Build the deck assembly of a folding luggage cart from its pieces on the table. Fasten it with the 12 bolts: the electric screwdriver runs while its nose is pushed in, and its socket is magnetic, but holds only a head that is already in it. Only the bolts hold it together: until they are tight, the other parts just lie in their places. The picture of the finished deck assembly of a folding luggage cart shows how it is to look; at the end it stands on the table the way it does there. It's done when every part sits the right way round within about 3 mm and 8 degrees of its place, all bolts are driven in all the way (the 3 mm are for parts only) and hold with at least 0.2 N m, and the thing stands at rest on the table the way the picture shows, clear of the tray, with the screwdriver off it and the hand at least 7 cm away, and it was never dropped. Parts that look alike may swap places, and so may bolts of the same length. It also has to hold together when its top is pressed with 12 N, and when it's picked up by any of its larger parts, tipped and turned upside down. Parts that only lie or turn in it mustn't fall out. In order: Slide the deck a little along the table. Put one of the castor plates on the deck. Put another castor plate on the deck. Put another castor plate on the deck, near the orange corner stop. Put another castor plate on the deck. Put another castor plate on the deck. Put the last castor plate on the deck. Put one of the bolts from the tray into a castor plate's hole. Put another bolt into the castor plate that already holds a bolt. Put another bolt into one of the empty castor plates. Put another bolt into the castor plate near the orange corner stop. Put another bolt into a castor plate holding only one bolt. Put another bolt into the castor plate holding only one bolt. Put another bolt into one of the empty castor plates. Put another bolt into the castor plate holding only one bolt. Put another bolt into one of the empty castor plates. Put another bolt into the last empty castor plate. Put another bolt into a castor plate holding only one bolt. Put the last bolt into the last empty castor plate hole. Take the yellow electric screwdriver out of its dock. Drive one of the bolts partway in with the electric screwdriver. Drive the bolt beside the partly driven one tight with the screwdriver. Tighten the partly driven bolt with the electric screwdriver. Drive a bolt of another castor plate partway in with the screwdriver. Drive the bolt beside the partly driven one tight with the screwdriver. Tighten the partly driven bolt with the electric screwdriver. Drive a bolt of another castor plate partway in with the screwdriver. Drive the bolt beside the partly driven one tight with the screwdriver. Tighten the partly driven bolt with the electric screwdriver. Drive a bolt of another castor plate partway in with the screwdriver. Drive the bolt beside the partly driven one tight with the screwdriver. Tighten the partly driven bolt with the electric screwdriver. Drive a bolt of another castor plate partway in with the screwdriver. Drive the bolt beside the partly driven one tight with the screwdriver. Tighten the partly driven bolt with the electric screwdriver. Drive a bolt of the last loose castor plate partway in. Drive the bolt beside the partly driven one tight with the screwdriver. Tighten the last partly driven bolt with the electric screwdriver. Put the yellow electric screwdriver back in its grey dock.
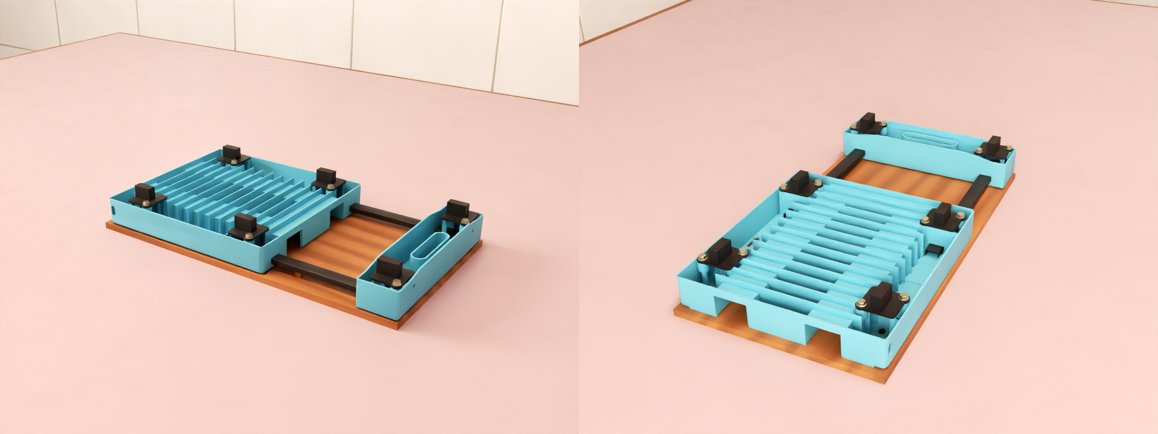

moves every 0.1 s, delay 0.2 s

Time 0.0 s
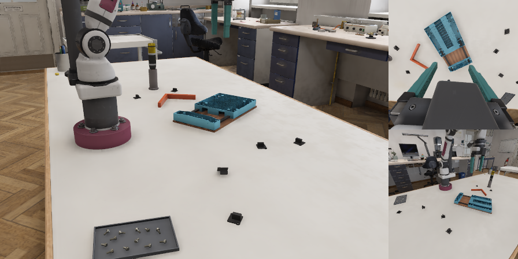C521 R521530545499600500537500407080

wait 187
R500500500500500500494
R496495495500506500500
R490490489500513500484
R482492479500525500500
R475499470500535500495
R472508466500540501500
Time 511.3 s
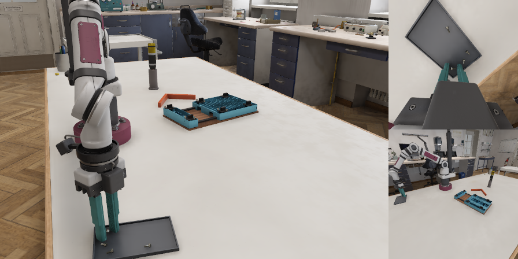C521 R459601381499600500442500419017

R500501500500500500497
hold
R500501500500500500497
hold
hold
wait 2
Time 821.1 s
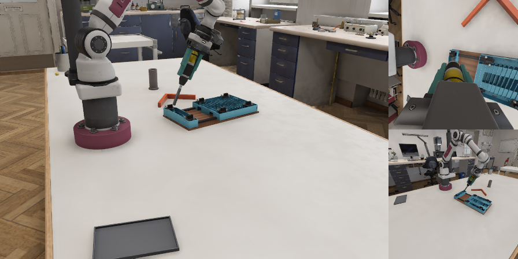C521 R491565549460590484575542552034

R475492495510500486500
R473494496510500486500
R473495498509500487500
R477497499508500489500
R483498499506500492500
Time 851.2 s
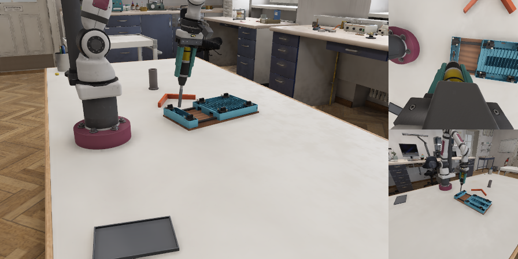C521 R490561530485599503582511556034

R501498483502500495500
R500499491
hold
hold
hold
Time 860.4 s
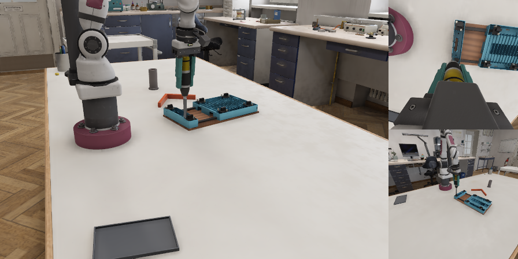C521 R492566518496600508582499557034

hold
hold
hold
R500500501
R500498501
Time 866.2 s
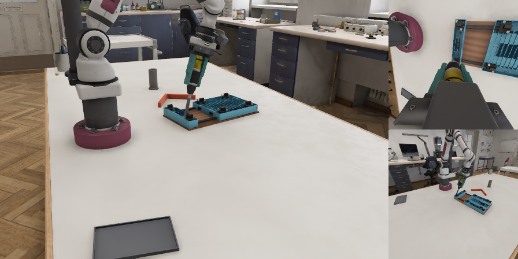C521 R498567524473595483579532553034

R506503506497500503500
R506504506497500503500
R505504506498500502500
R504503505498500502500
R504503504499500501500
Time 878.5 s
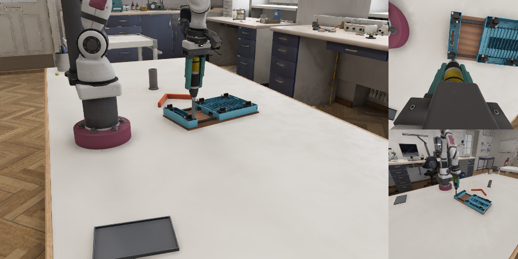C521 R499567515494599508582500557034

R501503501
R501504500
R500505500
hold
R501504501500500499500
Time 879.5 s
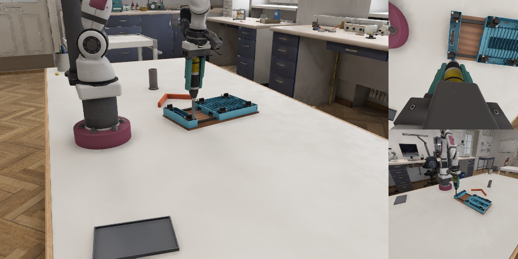C521 R499567515494600508582500557034

hold
hold
hold
hold
hold
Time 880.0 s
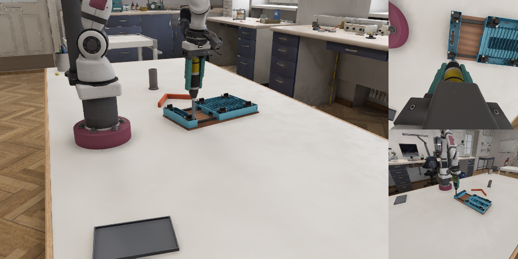C521 R499567515494600508582500557034

hold
hold
hold
hold
hold
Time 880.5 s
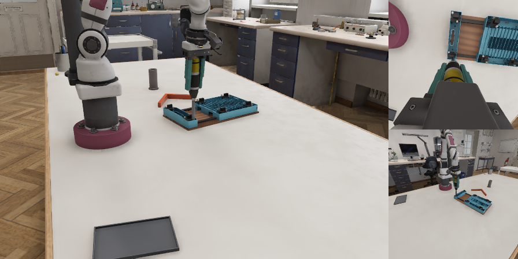C521 R499567515494600508582500557034

hold
hold
hold
hold
hold
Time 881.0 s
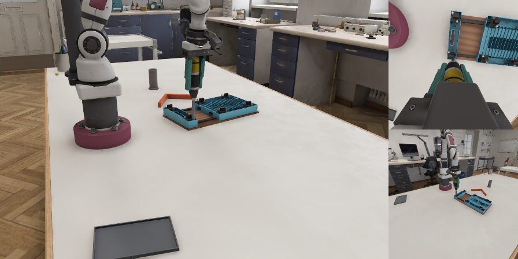C521 R499567515494600508582500557034

hold
hold
R502503501500500500500
R503502502498500502500
R505501503497500504500
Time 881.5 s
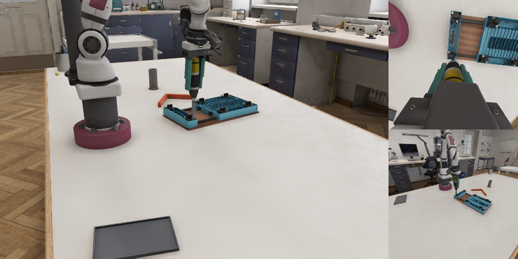C521 R499567515494600508582500557034

R506501504496500504500
R506502504496501505500
R507503505496501505500
R508503505496500505500
R508502505497500505500
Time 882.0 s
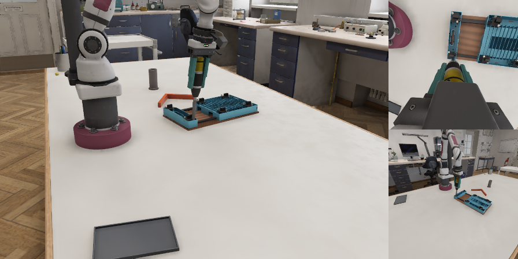C521 R501567517487599503582509557034

R508503505497500505500
R508503505497501505500
R508503505497501504500
R508503505497500504500
R508503505497500504500
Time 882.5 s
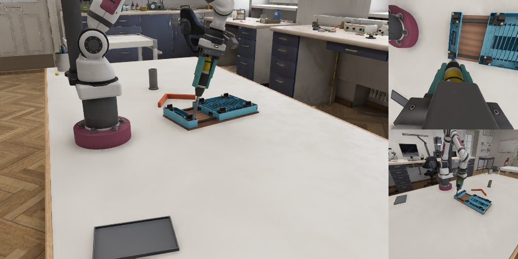C521 R505567519473596493579527555034

R507504505498500504500
R507504504498500503500
R507504505498501503500
R507504504498501503500
R507503504499500503500
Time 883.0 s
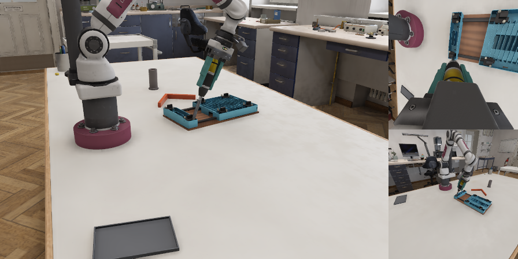C521 R508568521462591486575540552034

R505501503500500501500
R502499502500500499500
R500497500
R499495499
R497491497501500499500
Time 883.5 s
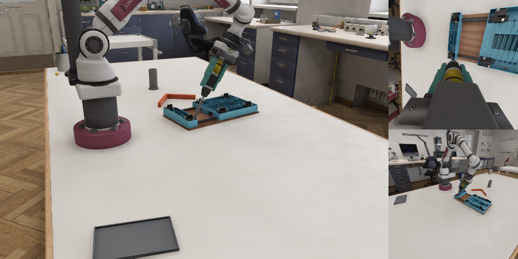C521 R510569523456588482573546551034

R495486496503500496500
R490484496506500492500
R484486495508500488500
R478489496509500486500
R474492497510500486500
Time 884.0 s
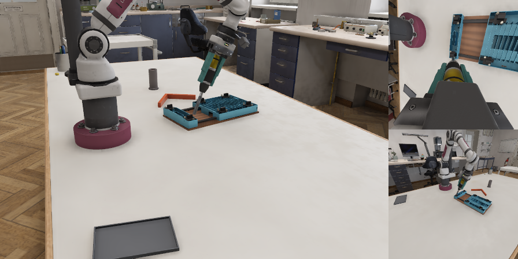C521 R508564521463592487576538553033

R473494498510500486500
R473496498509500487500
R479497498507500490500
R486498499505500494500
R492499499
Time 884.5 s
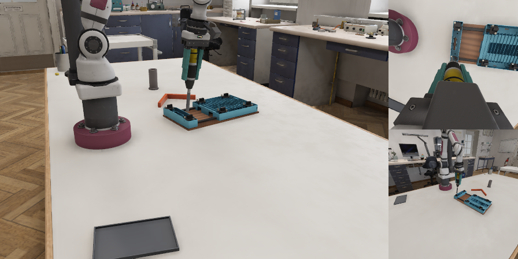C521 R495561520489599504582507556034

R497499500501499499500
hold
R500499500500500500500
hold
hold
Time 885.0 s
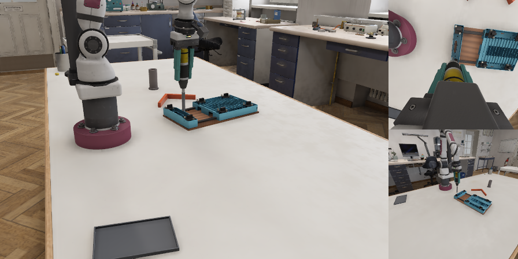C521 R491561520495600509582499557034

hold
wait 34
R500501498
R501502497
R501503496
R501503496
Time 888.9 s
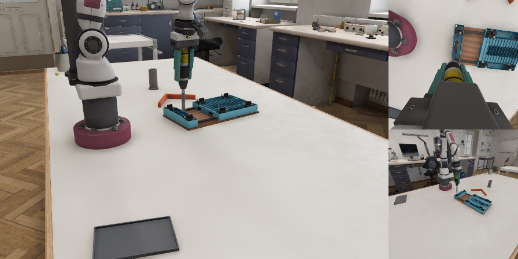C521 R491561519495600508582499557034

R500504497
R500505499
R500506500
R500506500
R500505500
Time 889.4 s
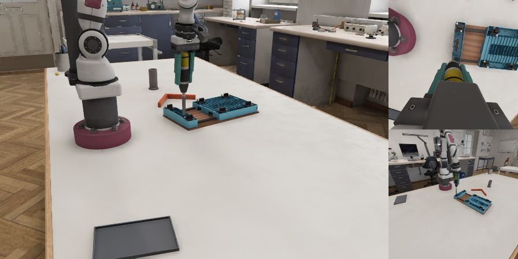C521 R491564518495600508582499557034

R500504500
R500504500
R500504501
R500504501
R500504500
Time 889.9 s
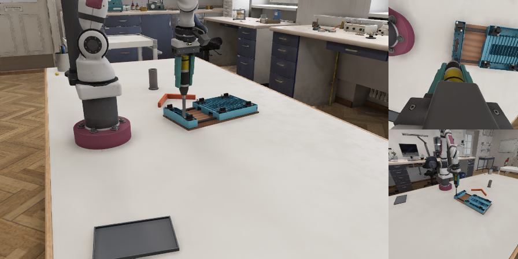C521 R492566518495600509582499557034

hold
R499504499
hold
R498505501
hold
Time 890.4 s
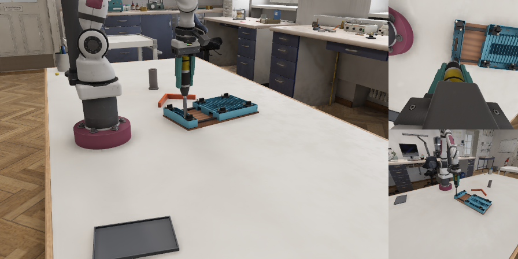C521 R492566518496600508582499557034

R499503500
R499503500
hold
hold
R499503501
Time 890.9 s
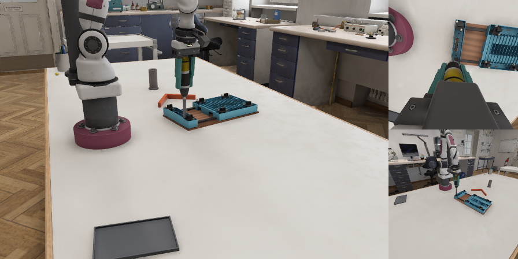C521 R492567518496600508582499557034

hold
hold
hold
hold
hold
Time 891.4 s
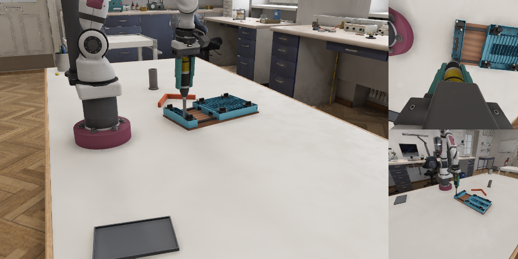C521 R492567518496600508582499557034

hold
R499503500
R499504500
hold
R499504501
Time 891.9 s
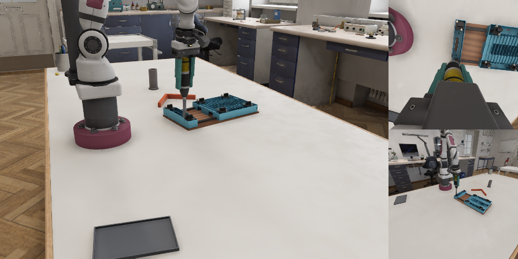C521 R492567518496600508582499557034

hold
hold
hold
hold
hold
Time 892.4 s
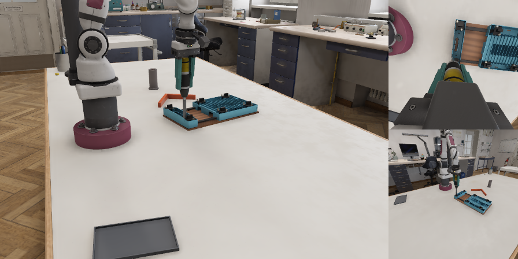C521 R492567518496600508582499558034

hold
R499503501500500501500
R502502502498500502500
R504501503497500504500
R504502505496500504500
R504502506495500504500
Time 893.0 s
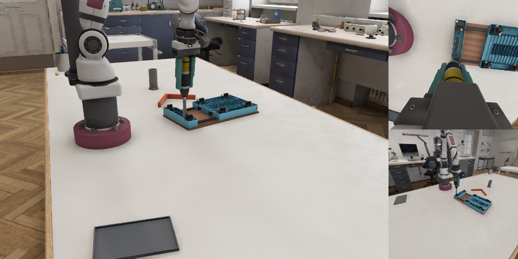C521 R492567518494600506582501557034

R505502506495500504500
R506503507495500504500
R506503507495500504500
R506503507495500504500
R506503507496501504500
